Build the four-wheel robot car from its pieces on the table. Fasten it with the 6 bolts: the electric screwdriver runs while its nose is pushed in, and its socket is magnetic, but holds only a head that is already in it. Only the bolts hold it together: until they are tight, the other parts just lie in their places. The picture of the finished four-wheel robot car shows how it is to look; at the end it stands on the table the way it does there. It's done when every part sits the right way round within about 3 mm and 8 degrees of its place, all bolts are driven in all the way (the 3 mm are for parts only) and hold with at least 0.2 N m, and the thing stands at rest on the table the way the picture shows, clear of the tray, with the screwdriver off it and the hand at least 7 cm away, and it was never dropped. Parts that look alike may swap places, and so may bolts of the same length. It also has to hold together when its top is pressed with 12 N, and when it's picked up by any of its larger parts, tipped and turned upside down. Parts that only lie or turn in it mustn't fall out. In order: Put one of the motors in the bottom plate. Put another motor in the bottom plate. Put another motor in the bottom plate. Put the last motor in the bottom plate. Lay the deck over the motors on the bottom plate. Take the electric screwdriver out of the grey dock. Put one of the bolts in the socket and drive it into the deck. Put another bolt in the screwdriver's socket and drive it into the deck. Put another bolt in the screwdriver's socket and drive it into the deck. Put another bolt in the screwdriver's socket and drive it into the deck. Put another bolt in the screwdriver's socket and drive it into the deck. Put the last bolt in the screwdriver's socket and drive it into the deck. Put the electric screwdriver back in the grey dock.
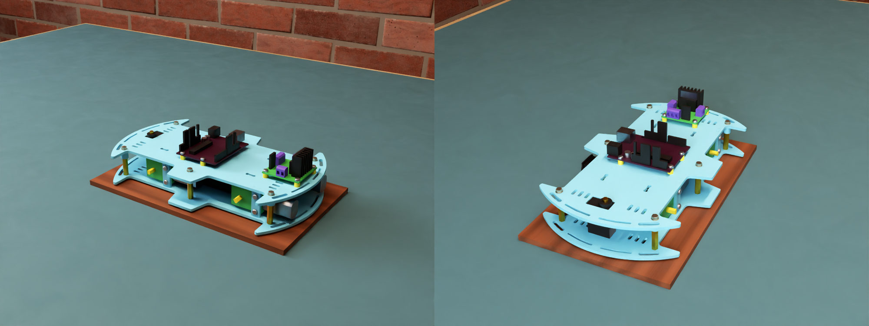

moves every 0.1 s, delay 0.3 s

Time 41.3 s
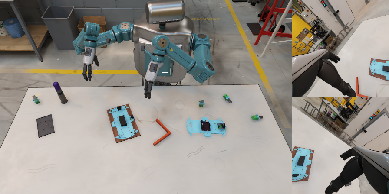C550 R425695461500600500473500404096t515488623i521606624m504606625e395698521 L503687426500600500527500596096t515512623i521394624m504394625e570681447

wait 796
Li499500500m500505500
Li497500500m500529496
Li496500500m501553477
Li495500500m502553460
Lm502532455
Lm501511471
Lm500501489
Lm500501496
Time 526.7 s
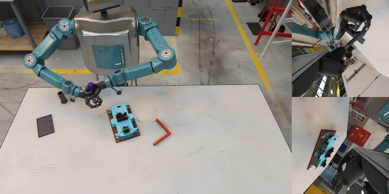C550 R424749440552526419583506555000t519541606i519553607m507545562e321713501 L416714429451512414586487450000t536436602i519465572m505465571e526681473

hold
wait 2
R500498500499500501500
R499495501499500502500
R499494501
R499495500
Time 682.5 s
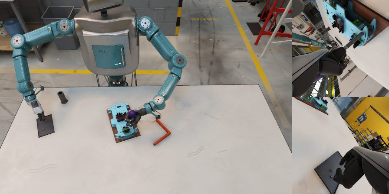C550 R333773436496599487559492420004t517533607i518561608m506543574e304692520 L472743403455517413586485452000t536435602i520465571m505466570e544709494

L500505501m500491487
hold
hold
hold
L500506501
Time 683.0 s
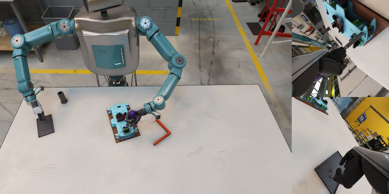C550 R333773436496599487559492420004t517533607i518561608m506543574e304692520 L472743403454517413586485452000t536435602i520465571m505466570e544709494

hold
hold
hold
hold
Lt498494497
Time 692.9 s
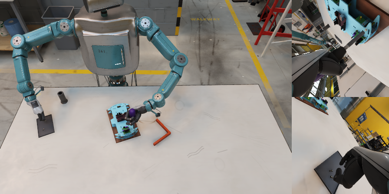C550 R333773435496599487559492420004t517533607i518561608m506543574e304692520 L473739403459516410589485456000t537435602i520465571m505466570e546707495

hold
hold
Lt497495497
Lm501491486
hold
hold
hold
hold
Li503489483
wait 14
Li502489483m500491487
hold
hold
hold
hold
hold
hold
hold
hold
Lt498494497
hold
hold
hold
hold
Lt498494496
hold
hold
hold
Li503489483
hold
hold
hold
hold
hold
hold
hold
hold
Li502489483
hold
hold
hold
hold
hold
hold
hold
hold
Lt497495497
hold
hold
hold
hold
hold
hold
hold
hold
hold
hold
R500504501500501500500
R500513501
R499519501499501500500
R499520501
R500517501
R500514501
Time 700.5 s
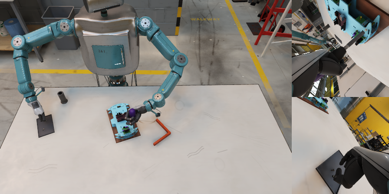C550 R333777436496599487558492419004t517533607i518561608m506543574e304693520 L473739403459516410589485456000t536435602i520465572m505466570e546707495

R499509500
hold
hold
hold
hold
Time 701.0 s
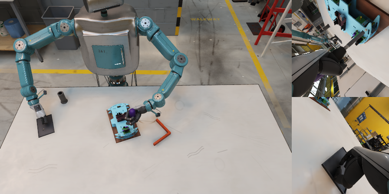C550 R333783436496599486558491419004t517533606i518561608m506543574e306698518 L473739403459516410589485456000t536435602i520465572m505466570e546707495

R500502501
hold
R501503500 Lm499491486
hold
R500502501t500502500i500497500
Rt501502499i500498499
R500501501t501504498i501496498m500500497 Li503489483m500491487
Rt501505498i501495498
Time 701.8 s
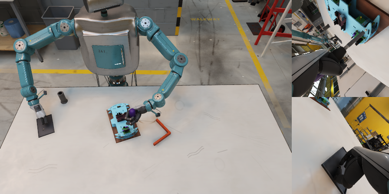C550 R333784435495599486558492419004t517533606i518561608m506543574e306698518 L473739403459516410589485456000t536435602i520465572m505466570e546707495

Rm500500497 L500499500
Ri500497499m500500497 Lm501491487
R500501500m500500497
Rt500503499m500500497
R500502500t500503499i500497499m500500497
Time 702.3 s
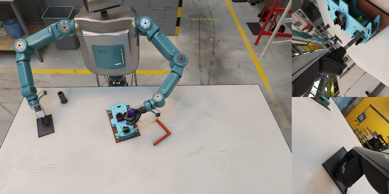C550 R333784436495599486558492419000t518538605i519556606m506544571e306698518 L473739403459516410589485456000t536435602i520465572m505466570e546707495

Rm500500497
R500503500t500503499m500500497
Rm500500497
R500502501i500497499m500501498
Rt500502500m500501498
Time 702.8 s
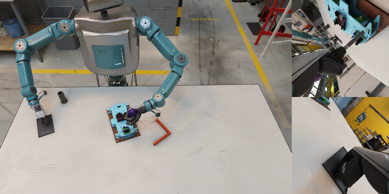C550 R333784435496599486558491419000t518539604i519555606m506544566e306698518 L473739403459516410589485456000t536435602i520465572m506466570e546707495

Ri500497500
R500502501500500500500t500503500
hold
R500502501i501497499
Rt501504499
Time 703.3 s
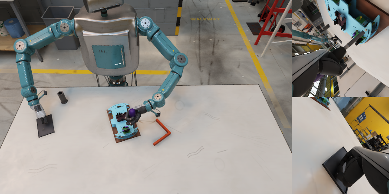C550 R333784435496599486558491419000t518541604i519554606m507545563e306698518 L473739403459516410589485456000t536435602i520465572m506466570e546707495

Ri501496499
R500502501 Li502489483
R500501501i500496498 Lm500491486
R500500501
R500499500
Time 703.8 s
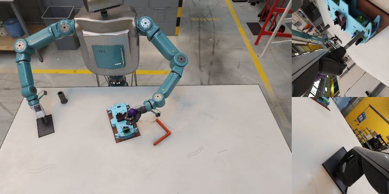C550 R333784435496599486557491419000t518541605i520554607m507545563e306698518 L473739403459516410589485456000t536435602i520465572m506466570e546707495

R500497500
R500495500
R500492500
R500490500
R500487500
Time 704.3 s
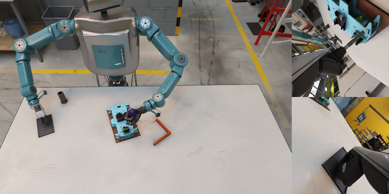C550 R333783436496599486558491419000t518541605i519554607m507545563e306698518 L473739403459516410589485456000t536435602i520465571m505466570e546707495

R500485500
R500485500
R501486500
R501490500
R500495500
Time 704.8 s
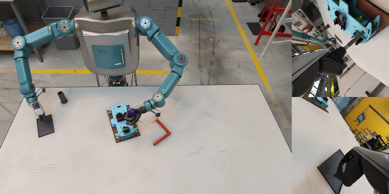C550 R333777436496599486558491419000t518541605i519554607m507545563e304694520 L473739403459516410589485456000t536435602i520465571m505466570e546707495

hold
hold
hold
R501499500499500500500 L499499501
R508492501496497501500 L491496504i503489483
R515485503493494502500 L482492508
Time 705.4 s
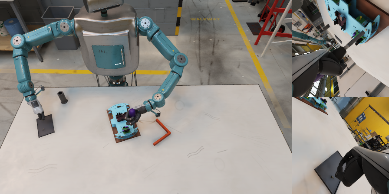C550 R333773436496599486558491419000t518541605i519554607m507545563e303692521 L473739403459516410589485456000t536435602i520465571m505466570e546707495

R519480504491492502500 L473487513
R521479504491491502500 L467485517501501500500t498494497
R521478503491491502500 L462483518
R522478503491491503500 L461482518
R521479504491491503500 L461482518500502500500
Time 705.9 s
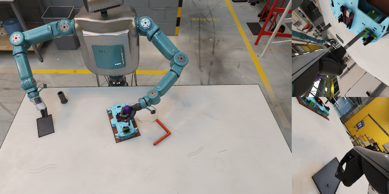C550 R339767436495597475565484426000t518541605i519554607m507545563e302689523 L464735407459516410589485456000t536435602i520465571m505466570e546706494

R522480504490491502500 L462482519
R522482504490491502500 L461481519
R523485505491491502500 L460481520501501500500
R523486504491491503500 L460482520
R523488504491491503500 L461483520501501499500t498498499i502489483
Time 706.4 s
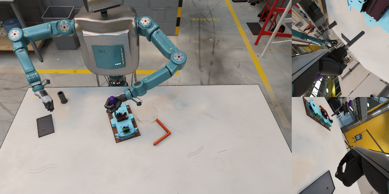C550 R351755438496591458577476441000t518541605i519554607m507545563e301685526 L443726416457516411588485454000t537435602i520465571m505466570e543696487

R523488504490491502500 L464484518501502499500t498499499
R522489504490491502500 L469486515
R521490504491491502500t500504498 L476488511
R521491503491491503500 L483491509t498498499m500490487
R521492503490492503500 L491495505
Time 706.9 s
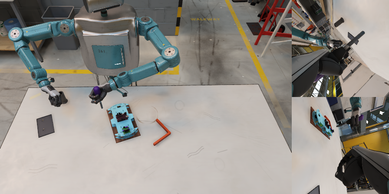C550 R363748439501582443586471459000t518541605i519554607m507545563e301685527 L423717425455516412587485453000t537436603i520465571m505466570e531680475

R521494504490492502500
R521495504491491502500
R521494503491491503500 L500499500
R521495503490491503500
R521496503490491503500
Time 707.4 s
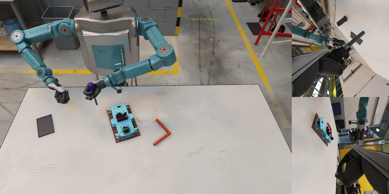C550 R374743441507571430593469478000t518541605i519554607m507545563e301689527 L416714428455516412587485452000t536436602i520465571m505466570e525675472

R521497503491491503500
R522498503491491502500
R521500503491491502500
R520501503491491503500
R521500502490491503500
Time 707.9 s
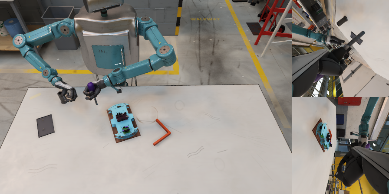C550 R386741442516559421596472499000t518541605i519554607m507545563e303695525 L416714428455516412587485452000t536436602i520465571m505466570e525675472

R521502503491491503500
R521504503491492502500
R521504503491491502500
R521506503491491503500
R520507503490491503500
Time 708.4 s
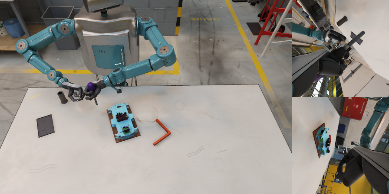C550 R396741444526547415596478517000t518541605i519554607m507545563e306701521 L416714428455516412587485452000t536436602i520465571m505466570e525675472

R521510503491491503500
R521511502491491503500
R521511501491492503500
R521512500491492502500
R522511498491491502500
